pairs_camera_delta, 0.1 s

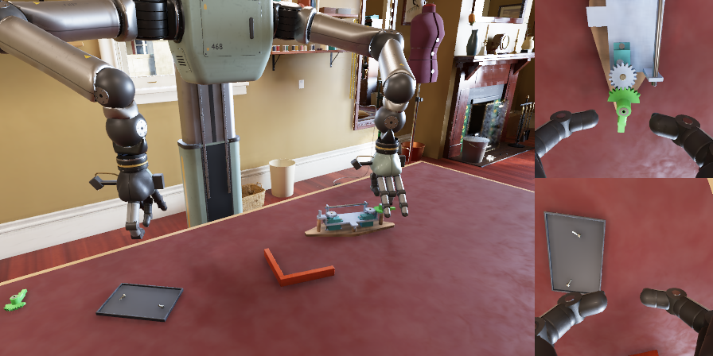R -275 117 769, 2 94 35, -5 -35 93, 29, tips 0 -24 128, 23 101 131, 0 22 131, -23 101 131. L 324 63 985, 3 92 38, -7 -38 92, 45, tips 0 32 129, 23 -102 129, 0 -30 131, -23 -102 129. Base. Camera 1256, -2 -94 -35

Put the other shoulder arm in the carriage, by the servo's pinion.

R: position x=-45 y=+16 z=-10 rotation rx=+0.4 ry=+13.4 rz=+5.0 grip=+5 thumb thumb_x=+0 thumb_y=-2 thumb_z=+0 index index_x=+0 index_y=+2 index_z=-2 middle middle_x=+0 middle_y=+2 middle_z=+0 ring ring_x=+0 ring_y=+2 ring_z=-2 | L: position x=+0 y=+0 z=+0 grip=+1 thumb thumb_x=+0 thumb_y=+0 thumb_z=+0 middle middle_x=+0 middle_y=+0 middle_z=+0 ring ring_x=+0 ring_y=+0 ring_z=+0 | base forward=+0 left=+0 turn_left=+0.0
